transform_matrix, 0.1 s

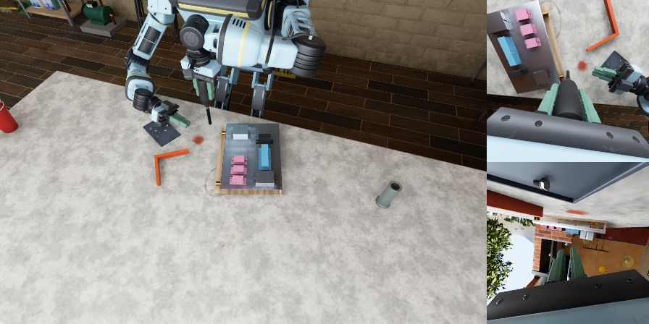R 467 -36 81, 16 97 -19, -93 9 -36, 11. L 460 72 254, 2 0 -100, -12 -99 0, 37. Base. Camera 1093 458 857, -55 -23 -81, -34 94 -3
right matrix: 0.332 -0.929 0.164 0.467 -0.234 0.087 0.968 -0.036 -0.914 -0.360 -0.188 0.081; gripper: 0.011
left matrix: 0.992 -0.123 0.016 0.460 -0.123 -0.992 -0.003 0.072 0.016 0.001 -1.000 0.254; gripper: 0.037
base: 0.000 0.000 0.000

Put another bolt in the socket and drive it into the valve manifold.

right matrix: 0.610 -0.777 0.152 0.466 -0.314 -0.061 0.948 -0.049 -0.727 -0.626 -0.281 0.077
left matrix: 0.992 -0.122 0.013 0.450 -0.122 -0.992 -0.001 0.117 0.013 -0.001 -1.000 0.255; gripper: 0.027
